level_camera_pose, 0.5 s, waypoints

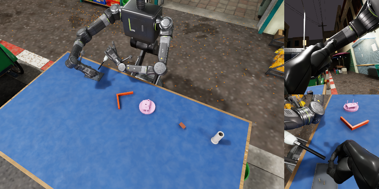R -379 978 940, 19 80 58, 82 20 -54, 0, tips 18 38 106, 19 51 108, 7 45 63, -10 43 56, -22 42 51. L -279 899 1130, -42 28 86, 48 88 -5, 0, tips 67 -95 79, 21 -45 85, 5 -36 77, -11 -33 72, -29 -45 74. Base. Camera 1065, -1 81 59, 100 1 0
R405744485519580558582520446000t500500500i500500500m500500500r500500500l500500500 L430725533458528586548588495000t500500500i500500500m500500500r500500500l500500500 B500500500

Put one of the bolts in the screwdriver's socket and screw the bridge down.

Rt500507496i501494496 L428726531458529586547588494000t498499501i500500496m500499495r500499495l500500498
